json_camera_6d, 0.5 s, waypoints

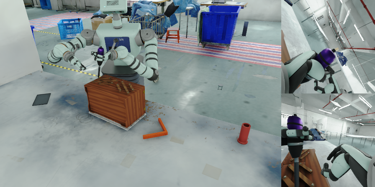R -308 -132 1210, 72 64 27, 15 23 -96, 5, tips 15 27 90, 15 52 91, 6 36 62. L -270 -220 1191, -95 -15 -27, -11 -65 75, 0, tips 11 -38 97, 17 -27 98, 5 -37 69. Base. Camera 750, -4 -87 -49
{"right": {"position": [-0.308, -0.132, 1.210], "rotation": [0.680, -0.730, -0.072, 0.150, 0.234, -0.961], "gripper": 0.005, "thumb": [0.015, 0.027, 0.090], "index": [0.015, 0.052, 0.091], "middle": [0.006, 0.036, 0.062]}, "left": {"position": [-0.270, -0.220, 1.191], "rotation": [0.287, -0.746, -0.601, -0.110, -0.649, 0.752], "gripper": 0.000, "thumb": [0.011, -0.038, 0.097], "index": [0.017, -0.027, 0.098], "middle": [0.005, -0.037, 0.069]}, "base": [0.000, 0.000, 0.000]}

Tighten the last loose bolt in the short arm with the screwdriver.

{"right": {"position": [-0.308, -0.132, 1.210], "rotation": [0.680, -0.729, -0.071, 0.150, 0.234, -0.961], "gripper": 0.005, "thumb": [0.015, 0.027, 0.091], "index": [0.015, 0.051, 0.092], "middle": [0.005, 0.037, 0.062]}, "left": {"position": [-0.270, -0.214, 1.195], "rotation": [0.284, -0.746, -0.602, -0.111, -0.649, 0.752], "gripper": 0.000, "thumb": [0.025, -0.053, 0.090], "index": [0.021, -0.008, 0.083], "middle": [0.005, -0.036, 0.062]}, "base": [0.000, 0.000, 0.000]}
